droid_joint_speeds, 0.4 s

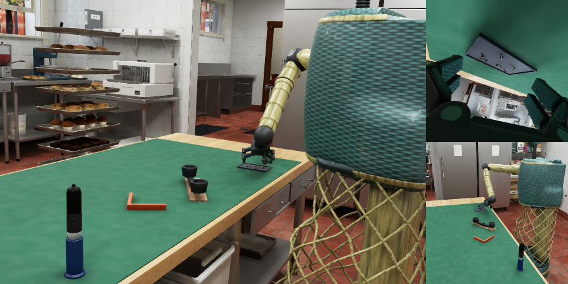R joints 95 35 37 128 -142 -98 -19, 577 -292 60, 49 -62 -61, 78 62 0, 112. Torso joints 729. Base. Camera -456 1397 523, 60 -78 -20, -78 -62 5

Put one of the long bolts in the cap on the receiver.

[0.04, 0.04, -0.04, 0.02, -0.07, 0.10, -0.07, 0.29, 0.000, 0.000, 0.000, 0.000]
